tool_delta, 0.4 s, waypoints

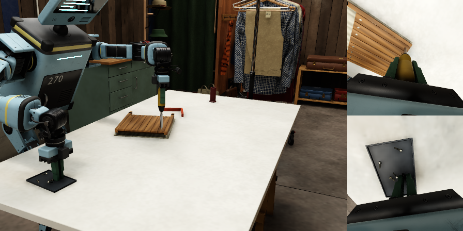R -396 553 1075, 0 100 -1, 46 0 89, 9. L -50 383 1527, -1 100 0, 23 0 -97, 34. Base. Camera 1328, 0 29 96, 100 -2 0

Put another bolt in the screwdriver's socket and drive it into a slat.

R500499501500500500501 L499500504500500500491 B500500500
